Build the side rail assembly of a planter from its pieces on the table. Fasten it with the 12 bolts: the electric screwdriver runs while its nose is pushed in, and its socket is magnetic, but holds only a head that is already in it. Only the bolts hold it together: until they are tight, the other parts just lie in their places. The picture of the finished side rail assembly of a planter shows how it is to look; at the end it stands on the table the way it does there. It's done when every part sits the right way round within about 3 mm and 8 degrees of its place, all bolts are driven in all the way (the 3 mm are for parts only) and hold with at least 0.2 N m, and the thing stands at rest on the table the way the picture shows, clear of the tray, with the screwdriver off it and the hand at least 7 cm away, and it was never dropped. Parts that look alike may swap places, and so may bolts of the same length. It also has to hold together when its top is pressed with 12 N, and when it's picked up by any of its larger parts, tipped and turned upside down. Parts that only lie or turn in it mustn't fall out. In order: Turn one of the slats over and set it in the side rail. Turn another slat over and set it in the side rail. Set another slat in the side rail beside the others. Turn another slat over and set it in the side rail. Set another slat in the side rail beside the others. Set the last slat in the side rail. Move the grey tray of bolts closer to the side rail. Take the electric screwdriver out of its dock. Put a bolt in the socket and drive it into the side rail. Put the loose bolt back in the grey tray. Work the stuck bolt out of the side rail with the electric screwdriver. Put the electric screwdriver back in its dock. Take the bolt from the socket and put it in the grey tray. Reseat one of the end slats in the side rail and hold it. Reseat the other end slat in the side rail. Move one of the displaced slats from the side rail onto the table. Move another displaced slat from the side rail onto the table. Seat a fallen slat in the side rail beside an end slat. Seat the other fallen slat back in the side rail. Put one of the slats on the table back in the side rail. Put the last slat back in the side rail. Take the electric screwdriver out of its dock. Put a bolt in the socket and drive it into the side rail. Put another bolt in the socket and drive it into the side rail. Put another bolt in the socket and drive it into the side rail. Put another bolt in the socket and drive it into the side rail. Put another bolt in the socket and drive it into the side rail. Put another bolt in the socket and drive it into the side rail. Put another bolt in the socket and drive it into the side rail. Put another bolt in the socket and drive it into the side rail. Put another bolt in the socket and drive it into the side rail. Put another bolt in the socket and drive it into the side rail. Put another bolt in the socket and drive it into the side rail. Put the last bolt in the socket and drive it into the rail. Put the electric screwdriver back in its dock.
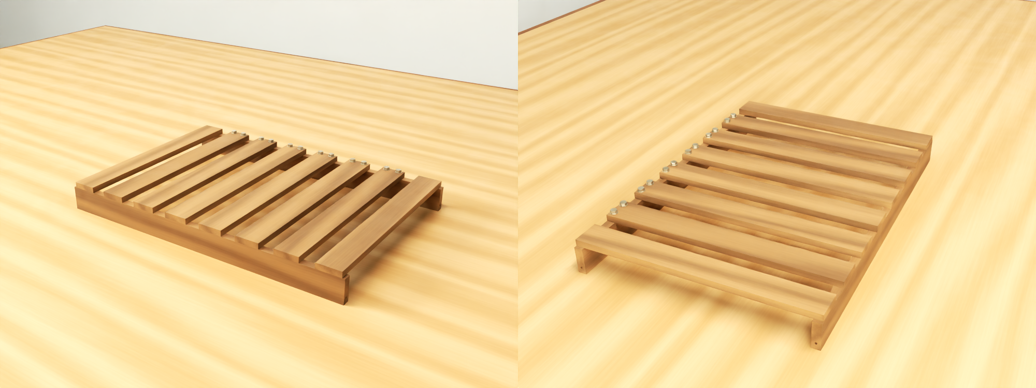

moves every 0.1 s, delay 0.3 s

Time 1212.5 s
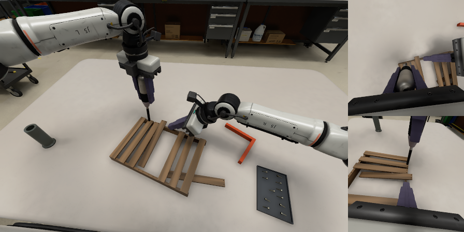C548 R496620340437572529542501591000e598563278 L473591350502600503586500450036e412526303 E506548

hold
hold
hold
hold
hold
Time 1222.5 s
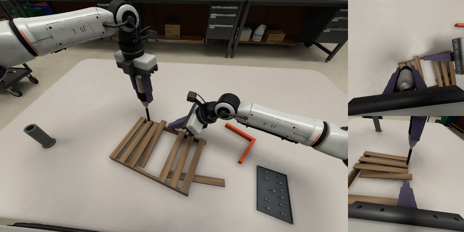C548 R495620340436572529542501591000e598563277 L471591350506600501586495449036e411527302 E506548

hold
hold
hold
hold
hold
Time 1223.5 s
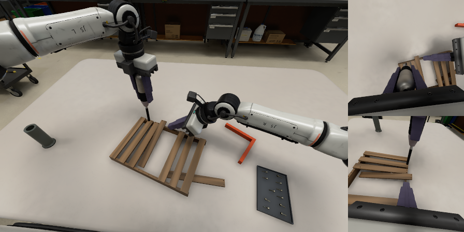C548 R495620340436572529542501591000e598563277 L471591350505600501586496449036e411527302 E506548

hold
hold
hold
hold
hold
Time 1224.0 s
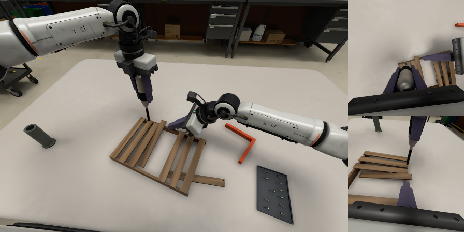C548 R495620340436572529542501591000e598563277 L471591350506600500586495449036e411527302 E506548

hold
L503496500498499494500
L503496499500500497500
L503496499501500499500
L503496500501500501500
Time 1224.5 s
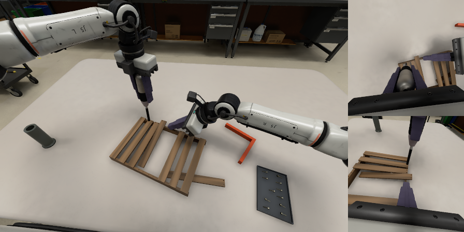C548 R495620340436572529542501591000e598563277 L471591350505600500586496449036e411527302 E506548

L503496500502500503500
L502496500503500504500
L501496501503500505500
L501496501503500506500
L500496501503500506500
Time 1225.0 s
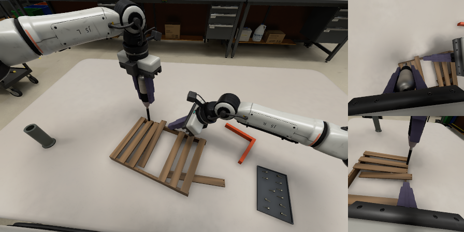C548 R496620340437572529542501591000e598563277 L473591350501600503586500450036e413526303 E506548

hold
hold
hold
hold
hold
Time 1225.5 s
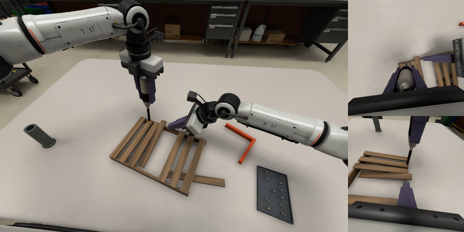C548 R496620340437572529542501591000e598563277 L473591350499600503587502450036e415526303 E506548

hold
L499497500503501505500
L499497500
hold
hold
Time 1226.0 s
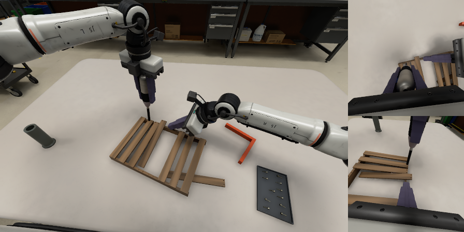C548 R496620340437572529542501591000e598563277 L473591350499600503587502450036e415526303 E506548

hold
hold
hold
hold
hold
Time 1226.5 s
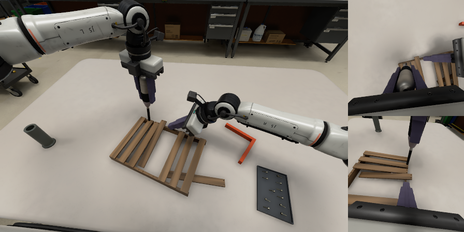C548 R496620340437572529542501591000e598563277 L473591350499600504587503450036e414526303 E506548

hold
hold
hold
hold
hold
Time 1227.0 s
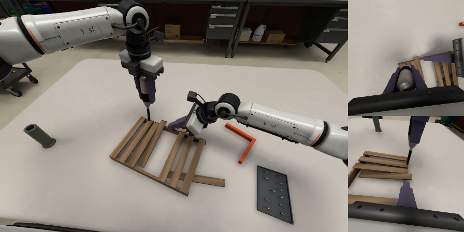C548 R496620340437572529542501591000e598563277 L473591350499600504587503450036e414526303 E506548

hold
hold
hold
hold
hold
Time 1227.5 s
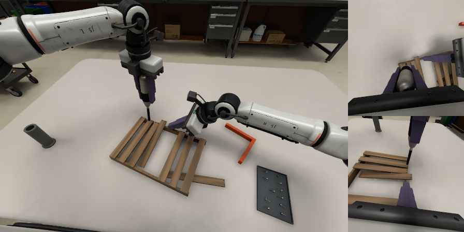C548 R496620340437572529542501591000e598563277 L473591350499600504587503450036e414526303 E506548

hold
hold
hold
hold
hold
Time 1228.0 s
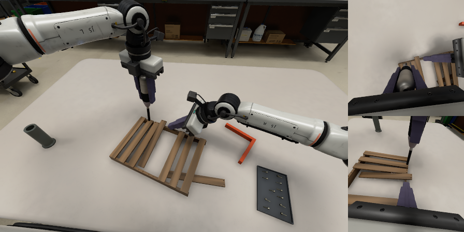C548 R496620340437572529542501591000e598563277 L473591350499600504587503450036e414526303 E506548

hold
hold
hold
hold
hold
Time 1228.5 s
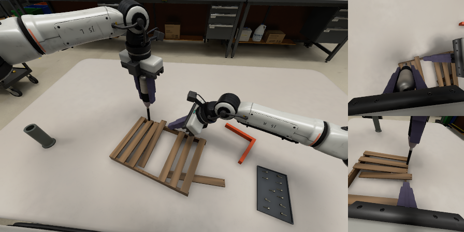C548 R496620340437572529542501591000e598563277 L473591350499600504587503450036e414526303 E506548

hold
hold
hold
hold
hold
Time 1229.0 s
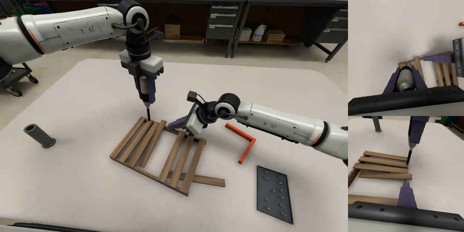C548 R496620340437572529542500591000e598563277 L473591350499600504587503450036e414526303 E506548

hold
hold
hold
hold
hold
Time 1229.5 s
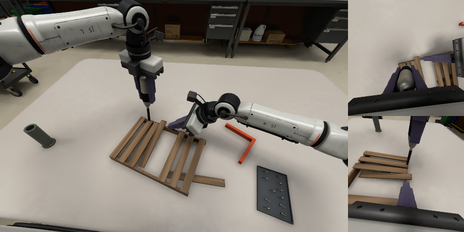C548 R496620340436572529542501591000e598563277 L473591350499600504587503450036e414526303 E506548

hold
hold
hold
hold
hold
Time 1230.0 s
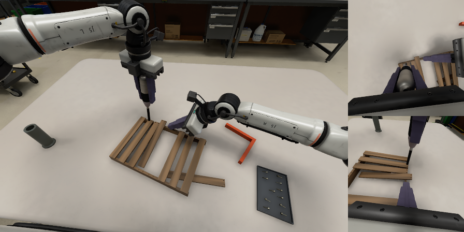C548 R496620340436572529542501591000e598563277 L473591350499600504587503450036e414526303 E506548

hold
hold
hold
hold
hold
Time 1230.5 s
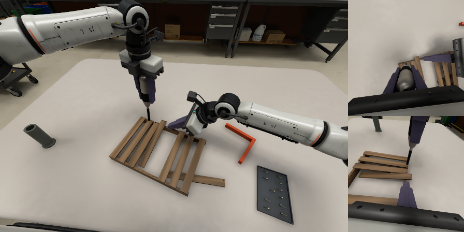C548 R496620340436572529542501591000e598563277 L473591350499600504587503450036e414526303 E506548

L499497501502501504500
L498497501501501502500
L498497501500500499500
L498496501499500496500
L498496500498500493500
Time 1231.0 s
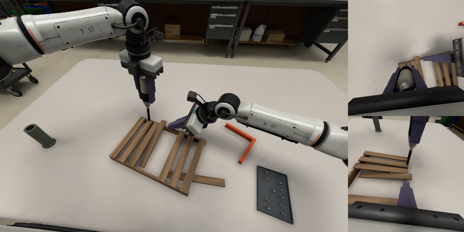C548 R496620340436572529542500591000e598563277 L473591350500600503586502450036e414526303 E506548

L499495500497500491500
L500495500497500492500
L502495500497500493500
L503495499498500495500
L504495499500500498500
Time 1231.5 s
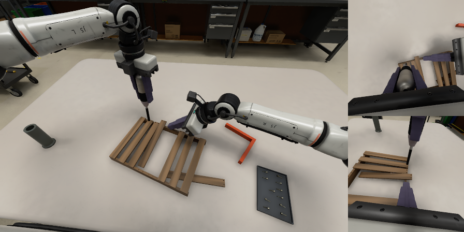C548 R495620340436572529542501591000e598563277 L471591350505600501586496450036e411527302 E506548

L504496499501500502500
L504496499502500505500
L503496499503500505500
L502495500503500506500
hold
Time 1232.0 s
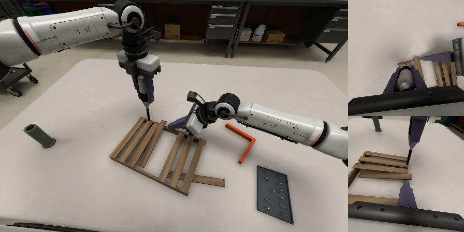C548 R496620340436572529542501591000e598563277 L473591350501600503586500450036e413527302 E506548

L499496500502500502500
L497497501500501498500
L497497501498501495500
L499496500497500493500
L500496500497500492500
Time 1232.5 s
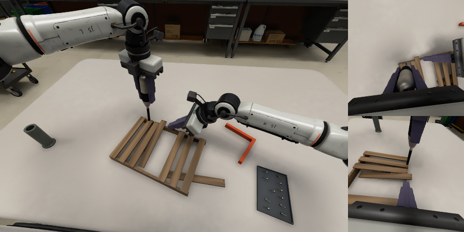C548 R495620340436572529542500591000e598563277 L473591350499600504587502450036e414526303 E506548

L500495500497500491500
hold
L503496499498500495500
L504496498500500498500
L505496498501500502500
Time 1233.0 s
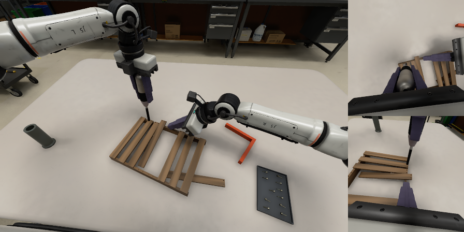C548 R495620340436572529542501591000e598563277 L471591350506600501586496450036e411527302 E506548

L504495498502500505500
L503495499503500505500
L501495499503500506500
L500496500
L499497501501500502500
